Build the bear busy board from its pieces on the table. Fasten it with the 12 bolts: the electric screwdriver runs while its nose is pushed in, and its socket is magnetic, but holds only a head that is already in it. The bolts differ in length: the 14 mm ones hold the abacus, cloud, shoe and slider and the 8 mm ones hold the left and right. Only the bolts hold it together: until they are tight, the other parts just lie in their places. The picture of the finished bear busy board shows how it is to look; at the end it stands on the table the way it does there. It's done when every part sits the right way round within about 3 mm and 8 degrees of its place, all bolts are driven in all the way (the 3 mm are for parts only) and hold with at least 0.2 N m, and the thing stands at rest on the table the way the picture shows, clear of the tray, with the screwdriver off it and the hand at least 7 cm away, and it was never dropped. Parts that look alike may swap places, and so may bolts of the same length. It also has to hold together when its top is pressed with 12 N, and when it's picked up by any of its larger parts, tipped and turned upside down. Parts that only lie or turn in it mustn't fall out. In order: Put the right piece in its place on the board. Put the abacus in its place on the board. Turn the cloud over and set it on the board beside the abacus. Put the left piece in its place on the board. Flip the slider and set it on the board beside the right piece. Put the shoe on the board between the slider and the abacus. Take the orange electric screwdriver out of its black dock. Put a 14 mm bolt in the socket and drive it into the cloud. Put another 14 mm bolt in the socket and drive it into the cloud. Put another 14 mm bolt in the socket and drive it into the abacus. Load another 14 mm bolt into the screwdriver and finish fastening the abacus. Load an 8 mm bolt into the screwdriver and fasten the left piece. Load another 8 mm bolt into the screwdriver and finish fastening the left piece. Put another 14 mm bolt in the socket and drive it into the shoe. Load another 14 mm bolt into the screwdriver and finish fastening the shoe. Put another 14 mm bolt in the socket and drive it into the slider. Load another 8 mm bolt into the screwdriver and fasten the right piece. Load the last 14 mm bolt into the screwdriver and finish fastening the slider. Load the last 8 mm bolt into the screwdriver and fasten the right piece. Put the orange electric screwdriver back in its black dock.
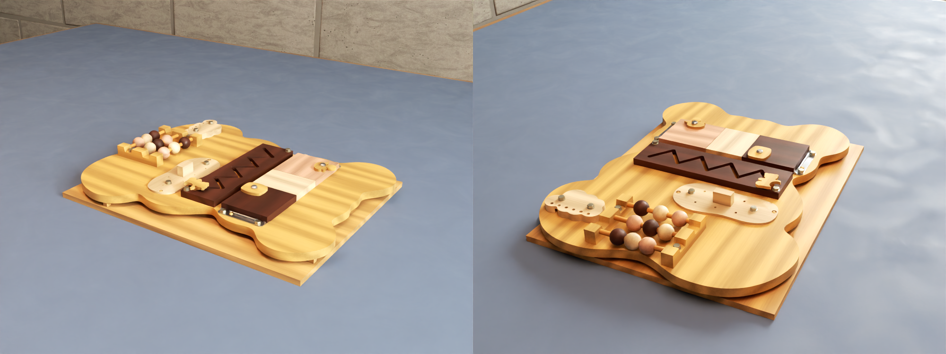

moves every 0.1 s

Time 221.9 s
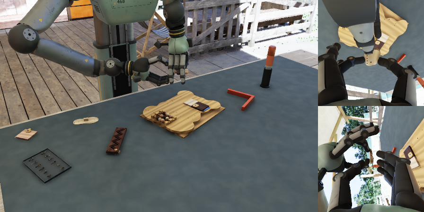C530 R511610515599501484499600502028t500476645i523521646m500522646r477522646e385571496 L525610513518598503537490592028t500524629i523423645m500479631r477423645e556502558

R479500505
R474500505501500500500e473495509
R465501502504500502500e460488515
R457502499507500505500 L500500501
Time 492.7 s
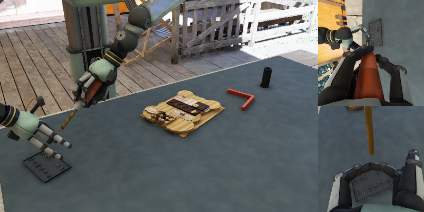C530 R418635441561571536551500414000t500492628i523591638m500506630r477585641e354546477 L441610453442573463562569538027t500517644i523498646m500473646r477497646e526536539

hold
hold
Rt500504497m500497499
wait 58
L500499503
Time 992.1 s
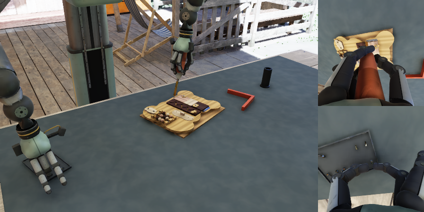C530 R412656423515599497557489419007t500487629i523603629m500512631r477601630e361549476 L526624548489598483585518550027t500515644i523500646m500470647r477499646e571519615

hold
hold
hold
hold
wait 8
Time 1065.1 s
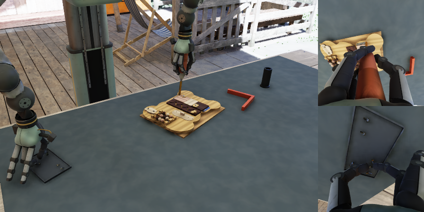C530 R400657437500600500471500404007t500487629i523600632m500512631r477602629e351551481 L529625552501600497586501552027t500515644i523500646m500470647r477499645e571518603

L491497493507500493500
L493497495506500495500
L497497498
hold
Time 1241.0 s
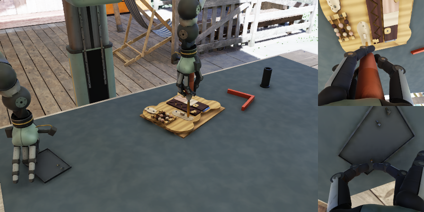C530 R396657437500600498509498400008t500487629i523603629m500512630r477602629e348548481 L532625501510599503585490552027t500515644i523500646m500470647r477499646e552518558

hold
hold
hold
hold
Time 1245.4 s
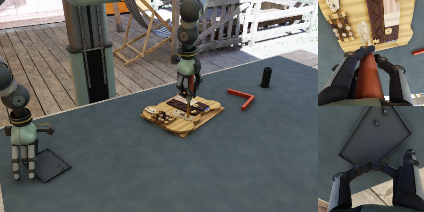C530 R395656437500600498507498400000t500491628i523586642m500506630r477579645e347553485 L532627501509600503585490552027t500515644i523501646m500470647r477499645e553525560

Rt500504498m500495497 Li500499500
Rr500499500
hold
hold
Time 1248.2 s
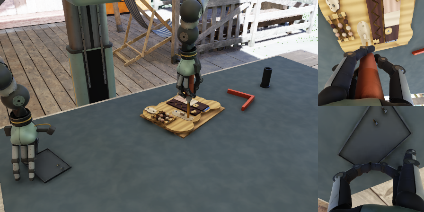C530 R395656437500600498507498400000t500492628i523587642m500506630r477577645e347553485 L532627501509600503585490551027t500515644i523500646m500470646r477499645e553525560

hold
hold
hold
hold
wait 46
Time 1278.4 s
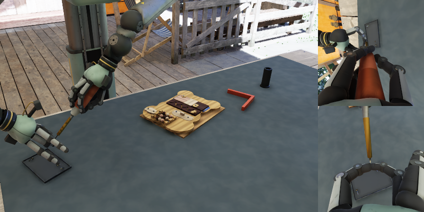C530 R416638439561570536551500414000t500493629i523597634m500505630r477593637e358545476 L438614453445577467566564540027t500515644i523500645m500470647r477499646e520534536

Rt500496500i500504496m500504500r500507495 L519484512500500499500
Rt500494500m500507500r500508493 L530485520501500498500
R501498502498499500500t500498501i500503498m500502501r500505496 L538490525502500496500
R501500502492493500500t500496500m500504500r500504496 L542494526503500495500e528486516
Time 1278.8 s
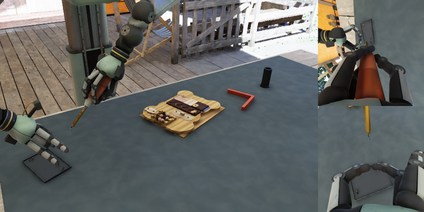C530 R416638439561571536552499415003t500489629i523597634m500510630r477598633e358545476 L450609460448579467568561541027t500515644i523500645m500470647r477499646e532530542

R501501502486487500500t500494500i500504497m500506500 L542497526504500495500i500500501
R501503500479479500500t500493500i500505496r500504496 L545497525504500495500
R501504499475474501500t500495500r500502498 L546496525504501495500
R501504499475471502500 L546496524503501495500e522485518
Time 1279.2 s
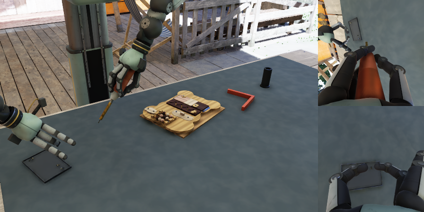C530 R416640438550581531574478437014t500483629i523602630m500515630r477598633e354542476 L470608470454584472572554544027t500515644i523500646m500470647r477499646e544525550

R501505500475469502500 L547497524503500494500
R502505499477468503500r500502498 L547497525504500494500
R502505499479468505500 L547496526504500495500
R503504498480466506500 L545496527503500495500e518486522
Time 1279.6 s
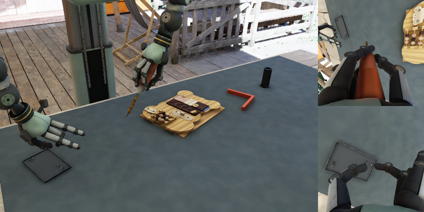C530 R416643437533592521594469489015t500483629i523603629m500516630r477596635e354538475 L491608480462589476576545546027t500515644i523500646m500470647r477499646e554519560

R501504499482466506500 L543496527503500494500
R501505499484465507500 L542495526504500494500
R501506499485465509500 L542495524504500495500
R502507499487465509500 L544496524503500495500
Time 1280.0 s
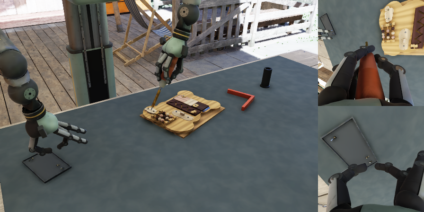C530 R416646435514599509587483546016t500482629i523603629m500516630r477596635e359535472 L510606491469593480580536548027t500515644i523500646m500470647r477499646e561513570

R501509499490469509500 L545498525503500494500e510489519
R500513500494479507500 L545497525504500494500
R501515500496488504500 L544496525504500494500
R499518500 L542498526503500495500
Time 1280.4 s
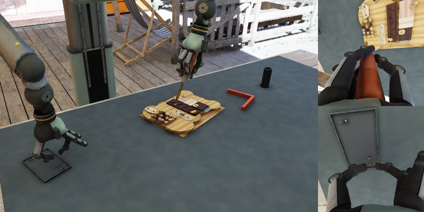C530 R417652434502600502567497574016t500482629i523603629m500516630r477596635e367536471 L530606501478596485582527550027t500515644i523500646m500470647r477499646e565509579

R498517500 L540500524503500495500
R499510501500500500500 L532506519503500496500e503497508
L523512513502500497500
L516519509
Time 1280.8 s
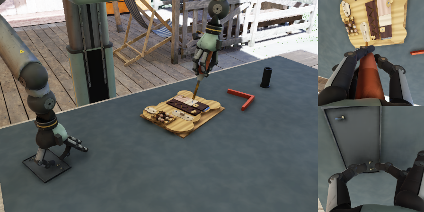C530 R416657434501600502566498575016t500482629i523603629m500516630r477596635e369539471 L545609509483598489584520551027t500515644i523500646m500470647r477499646e568508585

L509524507500500498500
L504525504
L500520501
L499511501500500500500
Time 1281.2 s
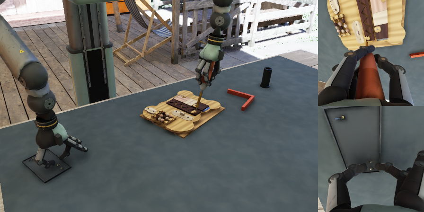C530 R416656434501600501567498575016t500482629i523603629m500516630r477596635e369539471 L548620511484598489584519551027t500515644i523500646m500470647r477499646e567514585

hold
hold
hold
hold
hold
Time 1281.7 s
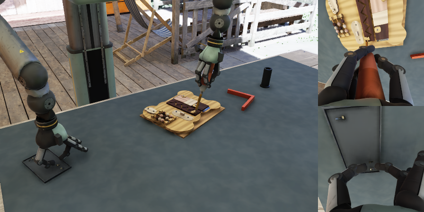C530 R416657434501600501567498575016t500482629i523603629m500516630r477596635e369539471 L548621511484598489584519551027t500515644i523500646m500470647r477499646e567514584

L499498501
hold
hold
hold
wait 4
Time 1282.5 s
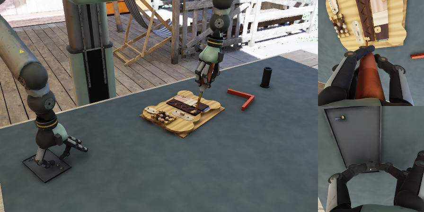C530 R416657434501600501567498575016t500482629i523603629m500516630r477596635e369539471 L548621511484598489584519551027t500515644i523500646m500470647r477499646e567514584

hold
hold
hold
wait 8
Li500500499
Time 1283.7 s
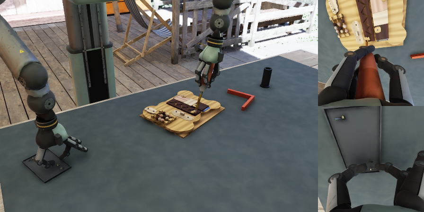C530 R416657434501600501567498575016t500482629i523603629m500516630r477596635e369539471 L548621511484598489584519551027t500515644i523500646m500470647r477499646e567514584

hold
Lr500501500
hold
hold
Li500500501
hold
hold
hold
hold
Li500500499
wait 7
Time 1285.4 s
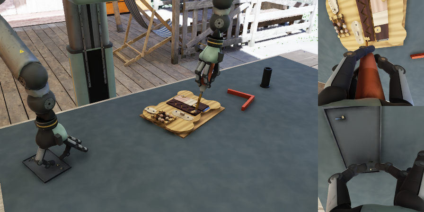C530 R416657434501600501567498575016t500482629i523603629m500516630r477596635e369539471 L548621511484598489584519551027t500515644i523500646m500470647r477499646e567514584

hold
Li500500501
hold
hold
hold
hold
hold
Li500500499
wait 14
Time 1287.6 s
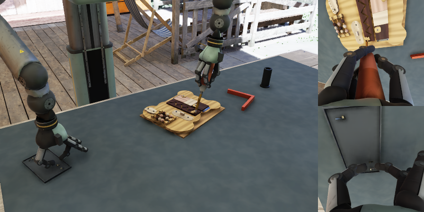C530 R416657434501600501567498575016t500482629i523603629m500516630r477596635e369539471 L548621511484598489584519551027t500515644i523500646m500470647r477499646e567514584

hold
hold
hold
hold
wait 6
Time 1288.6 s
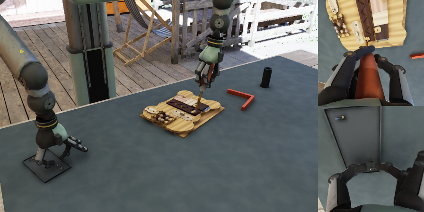C530 R416657434501600501567498575016t500482629i523603629m500516630r477596635e369539471 L548621511484598489584519551027t500515644i523500646m500470647r477499646e567514584

hold
hold
hold
hold
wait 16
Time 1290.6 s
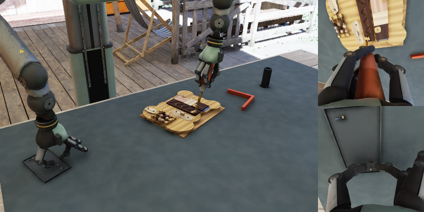C530 R416657434501600501567498575016t500482629i523603629m500516630r477596635e369539471 L548621511484598489584519551027t500515644i523500646m500470647r477499646e567514584

hold
hold
hold
hold
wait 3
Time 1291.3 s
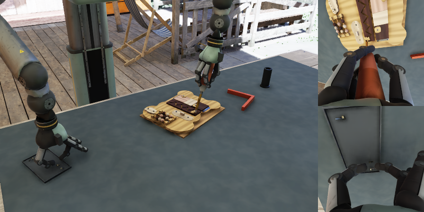C530 R416657434501600501567498575016t500482629i523603629m500516630r477596635e369539471 L548621511484598489584519551027t500515644i523500646m500470647r477499646e567514584

L499499501
L498501501
L498503502
L499502502
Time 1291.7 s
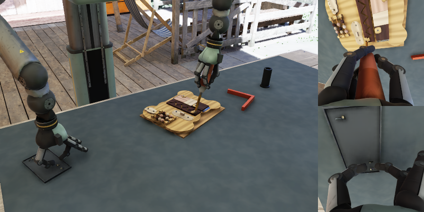C530 R416657434501600501567498575016t500482629i523603629m500516630r477596635e369539471 L547622511484598489584519551027t500515644i523500646m500470647r477499646e567515584

L499501501500500499500
L498499500
L497498499501500498500
L495497498502500496500i500500501
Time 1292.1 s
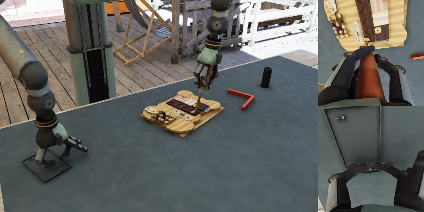C530 R416656434501600501567498575016t500482629i523603629m500516630r477596635e369539471 L547623510487599490585516551027t500515644i523500646m500470647r477499646e567515583

L493497497504500494500
L491497496505500493500e490494475
L490498495505500492500
L489498495505500492500
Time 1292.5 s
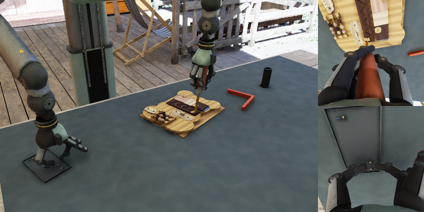C530 R416656434501600501567498575016t500482629i523603629m500516630r477596635e370539471 L543622508498600497586504551027t500515644i523500646m500470647r477499646e563513574

L489499496505500492500
L489500495505500492500i500500499
L491500495504500493500
L494500497
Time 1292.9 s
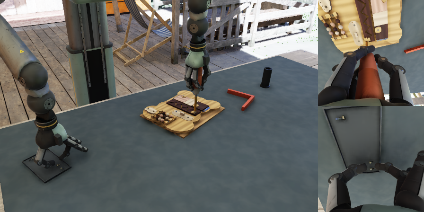C530 R416657434501600501567498575016t500482629i523603629m500516630r477596635e370539471 L539621506509600503585491551027t500515644i523500646m500470647r477499646e557513564

hold
L500501501500500500500i500499501
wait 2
Li500501500
hold
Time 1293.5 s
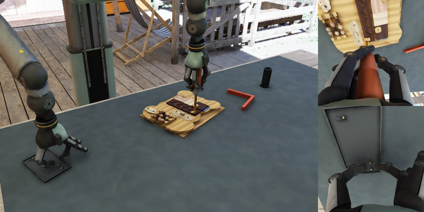C530 R416657434502600501567498575016t500482629i523603629m500516630r477596635e370539471 L539621506509600504585490551027t500515644i523500646m500470647r477499646e556513562

hold
hold
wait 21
L499500501
L499498501
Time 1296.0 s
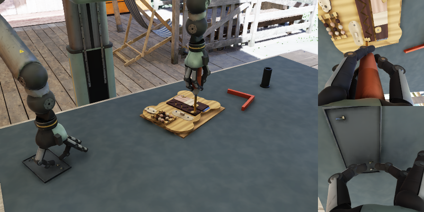C530 R416657434501600501567498575016t500482629i523603629m500516630r477596635e370539471 L539621506509600504585490551027t500515644i523500646m500470647r477499646e556513562

L499497501
L500495502
L503495504497500503500
L508497507495500507500
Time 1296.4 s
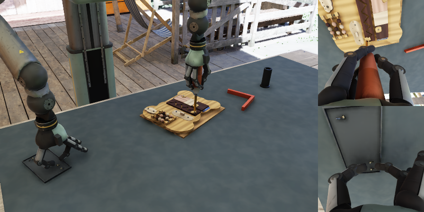C530 R416657434502600502567498575016t500482629i523603629m500516630r477596635e370539471 L540620506506600501585494552027t500515644i523500646m500470647r477499646e558512565

L512499509494500510500
L514500509493500511500
L513500508493500511500
L513500508493500511500
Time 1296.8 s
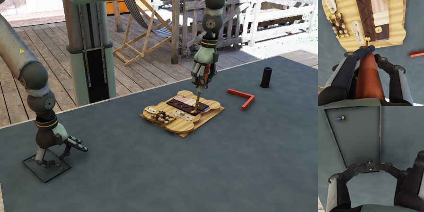C530 R416656434501600501567498575016t500482629i523603629m500516630r477596635e369539471 L545621509490599492585513551027t500515644i523500646m500470647r477499646e565514578

L509499506495500508500
L504498503
hold
hold
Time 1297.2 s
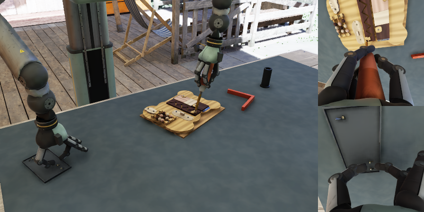C530 R416656434501600501567498575016t500482629i523603629m500516630r477596635e370539471 L547621510485598489584519551027t500515644i523500646m500470647r477499646e567514584

L499498501
hold
hold
hold
hold
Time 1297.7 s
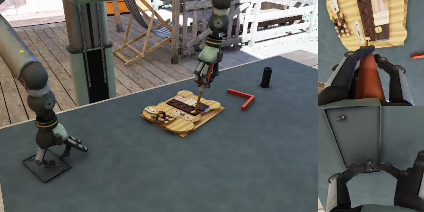C530 R416656434501600501567498575016t500482629i523603629m500516630r477596635e370539471 L547621510485598489584519551027t500515644i523500646m500470647r477499646e567514584

hold
hold
hold
hold
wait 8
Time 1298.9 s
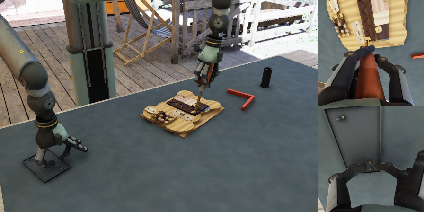C530 R416656434501600501567498575016t500482629i523603629m500516630r477596635e370539471 L547621510485598489584519551027t500515644i523500646m500470647r477499646e567514584

hold
hold
hold
hold
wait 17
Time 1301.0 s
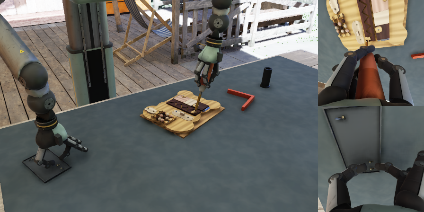C530 R416657434501600501567498575016t500482629i523603629m500516630r477596635e370539471 L547621510485598489584519551027t500515644i523500646m500470647r477499646e567514584

hold
hold
hold
hold
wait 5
